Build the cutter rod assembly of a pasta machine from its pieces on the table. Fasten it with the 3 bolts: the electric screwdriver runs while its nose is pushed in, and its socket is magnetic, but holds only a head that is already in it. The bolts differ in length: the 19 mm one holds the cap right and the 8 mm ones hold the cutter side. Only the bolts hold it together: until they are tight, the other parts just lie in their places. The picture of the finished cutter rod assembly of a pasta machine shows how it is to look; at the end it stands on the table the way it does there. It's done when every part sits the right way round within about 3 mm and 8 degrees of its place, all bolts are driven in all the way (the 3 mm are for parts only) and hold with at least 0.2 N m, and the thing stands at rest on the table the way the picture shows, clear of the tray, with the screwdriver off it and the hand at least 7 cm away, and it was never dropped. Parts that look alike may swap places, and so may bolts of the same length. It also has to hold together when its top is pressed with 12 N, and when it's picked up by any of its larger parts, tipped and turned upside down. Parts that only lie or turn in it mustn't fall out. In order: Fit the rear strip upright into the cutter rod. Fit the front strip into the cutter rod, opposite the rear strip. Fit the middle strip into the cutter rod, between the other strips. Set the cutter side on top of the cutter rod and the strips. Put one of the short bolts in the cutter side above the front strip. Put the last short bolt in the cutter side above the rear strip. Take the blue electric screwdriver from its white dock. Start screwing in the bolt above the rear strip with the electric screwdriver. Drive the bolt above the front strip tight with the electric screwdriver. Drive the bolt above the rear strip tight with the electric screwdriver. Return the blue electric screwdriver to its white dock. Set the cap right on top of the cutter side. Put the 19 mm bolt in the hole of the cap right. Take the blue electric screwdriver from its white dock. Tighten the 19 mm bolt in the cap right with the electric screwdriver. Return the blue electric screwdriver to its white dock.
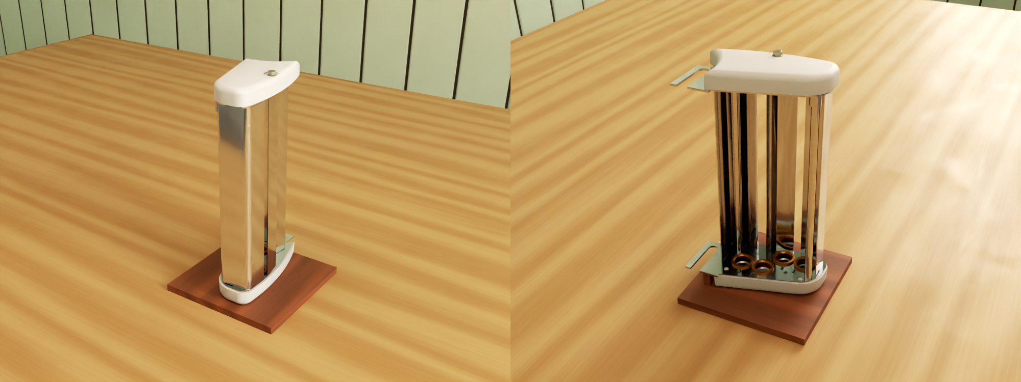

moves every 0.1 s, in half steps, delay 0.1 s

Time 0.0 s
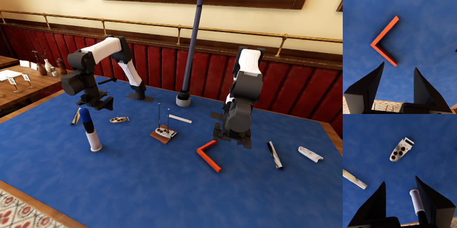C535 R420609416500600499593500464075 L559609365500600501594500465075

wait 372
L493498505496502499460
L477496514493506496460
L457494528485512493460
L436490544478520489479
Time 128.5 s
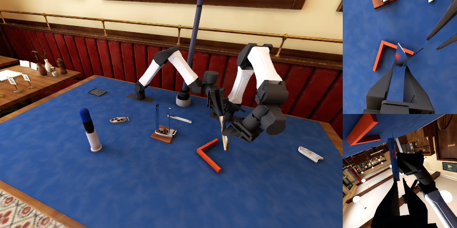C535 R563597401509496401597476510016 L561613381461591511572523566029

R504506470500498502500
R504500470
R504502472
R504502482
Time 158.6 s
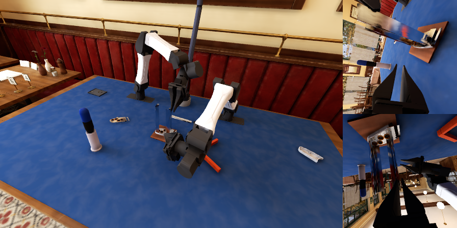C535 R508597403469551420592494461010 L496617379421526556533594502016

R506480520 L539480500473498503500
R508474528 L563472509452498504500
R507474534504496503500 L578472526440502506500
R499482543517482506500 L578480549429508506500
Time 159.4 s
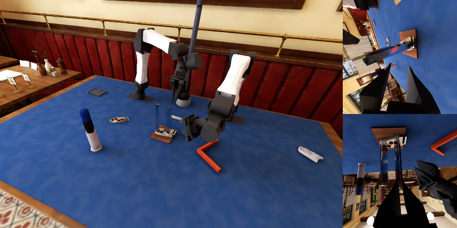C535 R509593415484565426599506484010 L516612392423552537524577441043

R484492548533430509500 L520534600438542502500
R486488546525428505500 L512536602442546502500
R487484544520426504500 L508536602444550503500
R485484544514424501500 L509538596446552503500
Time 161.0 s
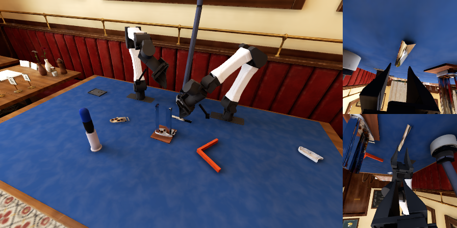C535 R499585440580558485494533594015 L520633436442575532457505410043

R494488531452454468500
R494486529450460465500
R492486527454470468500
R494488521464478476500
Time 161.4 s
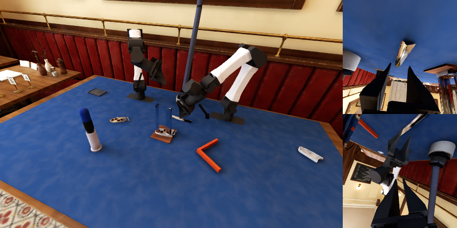C535 R497582445593536494480563575015 L520633436442575532457505410043

R495494515477488485500
R496498509489494492500
hold
hold
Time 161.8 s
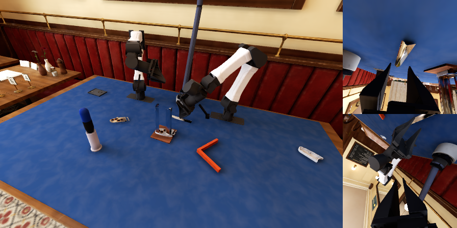C535 R496581447596527496482575564015 L520633436442575532457505410043

hold
R501500504
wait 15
L496506499
L489514504
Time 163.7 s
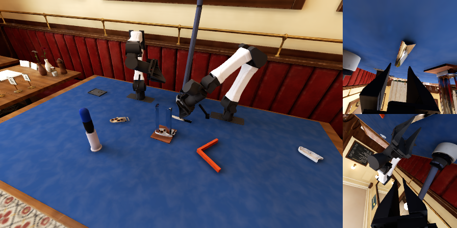C535 R496581447596527496482575564015 L519633436442575532457505410043

L483520505
L478522506498500500500
L483520505
L489512502
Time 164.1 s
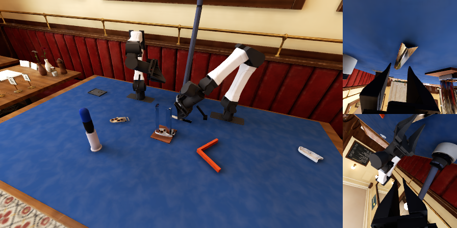C535 R496581447596527496482575564015 L516637437442575532456504410043

L496504499500500500500
hold
L498500500
L502502500500500498500
L517512497500498492500
L533524499497496483500
L549532498497494475500
L562538498499492467500
L563538501499492467500
L561536500
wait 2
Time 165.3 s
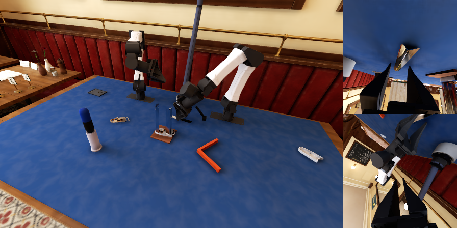C535 R496581447596527496482575564015 L517638437443577530457504410043

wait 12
L560534498498492469495
hold
L559534500498492469495
hold
L560534498498494469495
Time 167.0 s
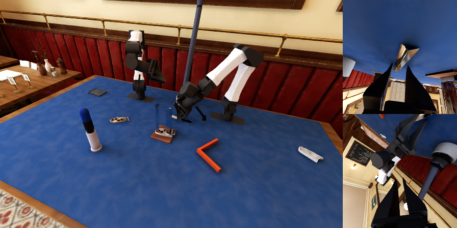C535 R496581447596527496482575564015 L517638437443577530457504410036

hold
L559532500498494469495
hold
L559534500500494471495
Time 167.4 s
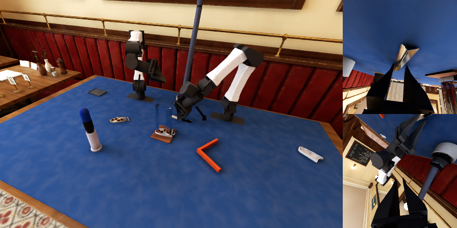C535 R496581447596527496482575564015 L517638437444577530457504410028

hold
L559534502500494469495
hold
L557532500498494471495
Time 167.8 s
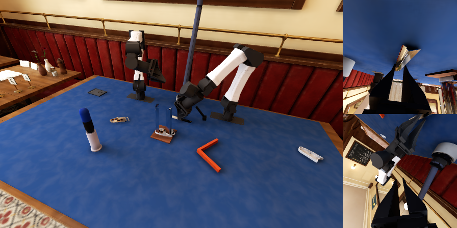C535 R496581447596527496482575564015 L517638437444577530458504409021

hold
L559534500498494469495
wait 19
R505502503498498500500 L545524501501496478500
R518508504496496499500 L516508501500498492500
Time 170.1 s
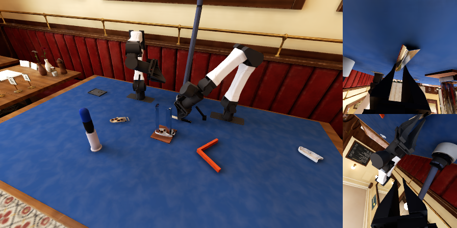C535 R497581448596527496482575563015 L517638437443577530458504409021

R530510502495496497500 L504498503502500498500
R536506503 L504492503
R534500503499500496500 L506486501501500496504
R530496504499500494500 L504480499500498498500
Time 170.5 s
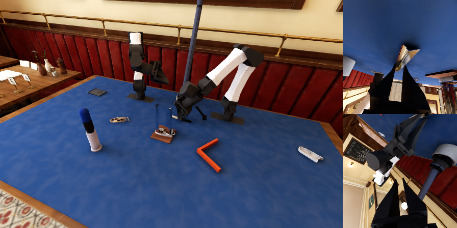C535 R503583448597526498481577561015 L517636437443576531457505410021

R520494502 L502474498502500502500
R512494502501500496500 L502464500505500505500
L507454504508502510500
L513446507514502513500
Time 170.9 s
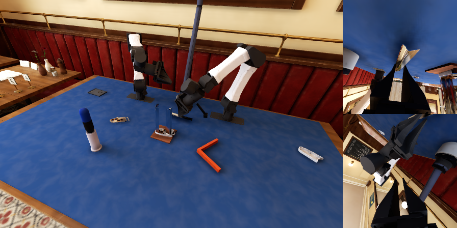C535 R505582449597523498483577561015 L517630437441574533458506410021

R500500498 L518442510519502518500
L521440515524502523500
L521440515523502527500
L522438513523500529500
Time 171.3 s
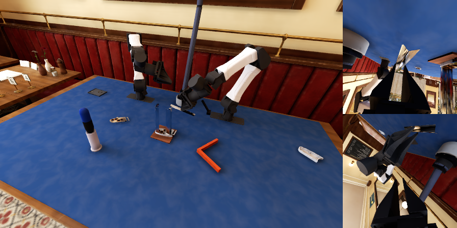C535 R505582449597523498483577561015 L521620439432560542455512411021

L518436510521498529500
L514436509519498528500
L509434508513500527500
L505430505508500528500
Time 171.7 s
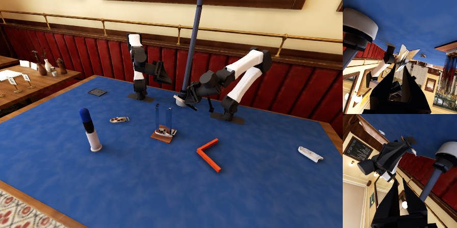C535 R505582449597523498483577561015 L523608440422542547454513412021

L502434502505498526500
L502442502504498521500
L502458500501500515500
L500474500
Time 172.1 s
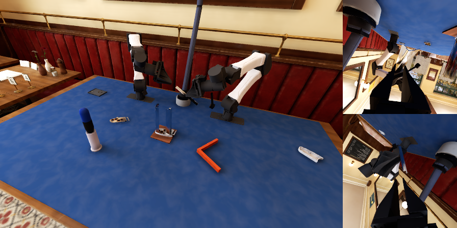C535 R505582449597523498483577561015 L524598441417530547453509412021

hold
hold
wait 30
R506502499
R521506498498500502500
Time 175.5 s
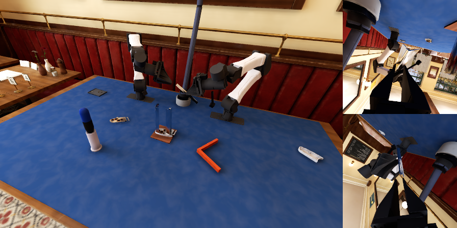C535 R505582449597523498483577561015 L524597440417530547453508412021

R535508499495500503500
R543508499
R539506500
R524502501
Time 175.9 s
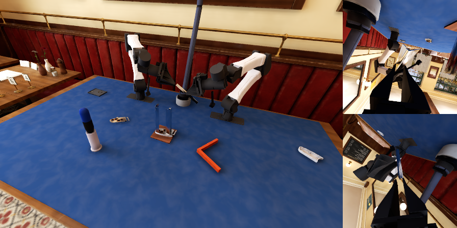C535 R511584449597525498481578559015 L524597440417530547453508412021

hold
R502498498500502498500
hold
hold
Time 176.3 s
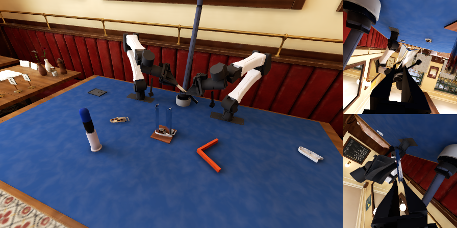C535 R513584449597524498482578560015 L524597440417530547453508412021

hold
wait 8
R500500500500500500485
hold
hold
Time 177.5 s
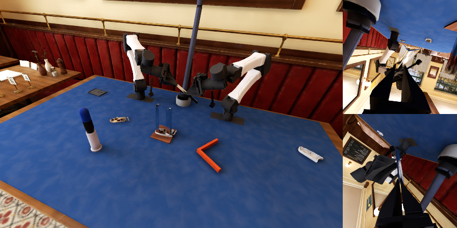C535 R514584449597524498482578559000 L524597441417529547453509412021

hold
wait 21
L500498500500500502515
L500498500500500502513
hold
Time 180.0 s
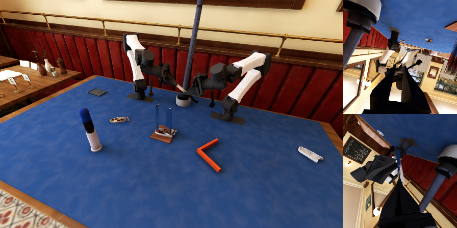C535 R514584449597524498482579559000 L524596441417529547453509412033

hold
hold
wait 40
R496502501504502501500 L507496497
R485506505510504502500 L520492490
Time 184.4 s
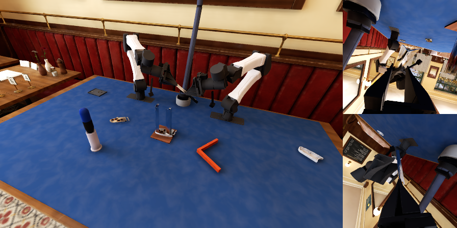C535 R513584449597524497482578560000 L524596440417529547453508412034

R467508510519510506500 L523482478500498500500
R444508513531520510500 L499466457502490500500
R428502520542530515500 L463462439500482500500
R418498530551536519500 L436484436495476493500
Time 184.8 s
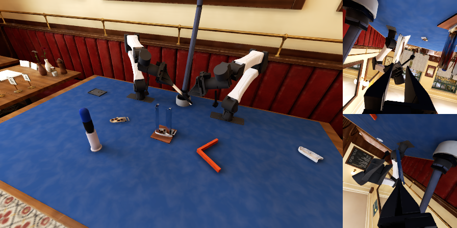C535 R505585451595531491486565574000 L524592433414529542459509409034

R415496527555542522500 L418516440487472485500
R416500509554546523500 L411540445480470479500
R421504488552548527500 L408554452472468478495
R420506463551550531500 L406564460468466477500
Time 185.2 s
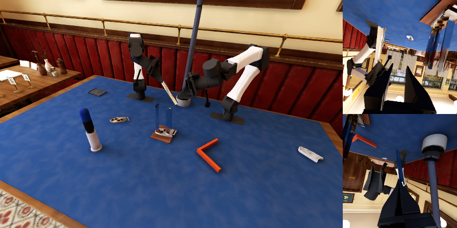C535 R489585453585549480502535594000 L509597423412543522477502403029

R418510444548550534500 L408568469464464478495
R416516430545548538500 L416566481461464482500
R418522422543544539500 L428558491462468484495
R421522418539540539500 L449542500469476490500
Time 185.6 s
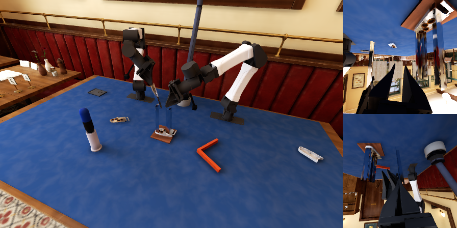C535 R474587442564573476526510596000 L493609419417555491498480402019

R426522413535536536500 L467530503477482493497
R433520407532530533500 L478520506484488497500
R450518398527524528500 L485514505488490500500
R475512393518516522500 L489506502
